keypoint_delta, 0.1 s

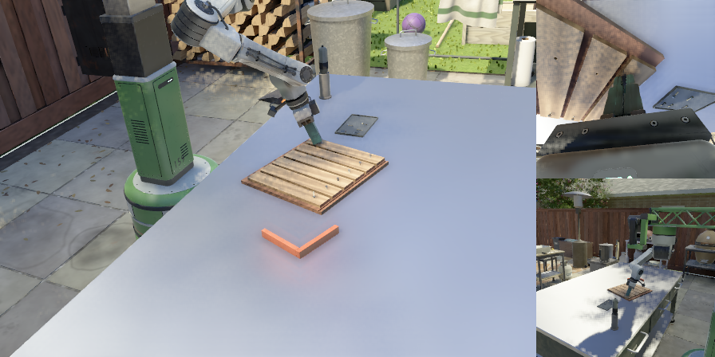R 67 762 1544, 34 94 -2, 1 2 100, 6. Base. Camera 1559, -5 50 87, 99 10 0

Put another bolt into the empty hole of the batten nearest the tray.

R499500500502500504502500495
